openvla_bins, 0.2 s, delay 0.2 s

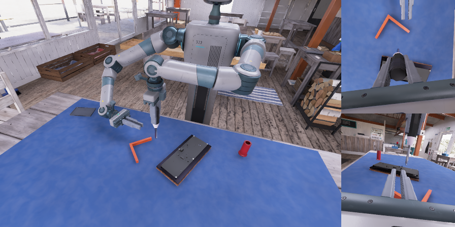R -176 71 918, 89 32 -33, -46 53 -72, 14. L -71 25 768, -4 79 61, 35 -56 75, 32. Base. Camera 726, 4 -79 -61

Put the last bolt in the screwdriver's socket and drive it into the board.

124 127 129 128 128 128 27 137 152 113 128 128 128 44 128 128 128
